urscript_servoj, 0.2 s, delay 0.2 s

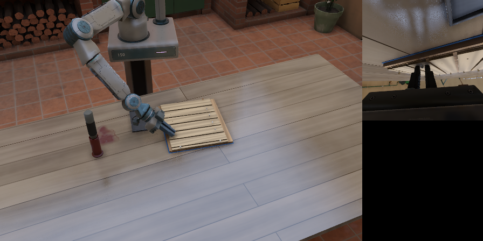R joints 38 82 45 100 26 12 56, 592 141 31, 24 73 -64, -95 31 0, 10. Torso joints 605. Base. Camera 1711 56 1097, -74 8 -66, 12 99 0
servoj([0.6552, 1.4268, 0.7841, 1.7397, 0.4598, 0.2087, 0.9774])
rq_move(232)
set_torso([0.605])
set_base([0.000, 0.000, 0.0000])

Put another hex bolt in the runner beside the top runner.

servoj([0.6599, 1.4353, 0.7879, 1.7402, 0.4594, 0.2012, 0.9725])
rq_move(248)
set_base([0.000, 0.000, 0.0001])
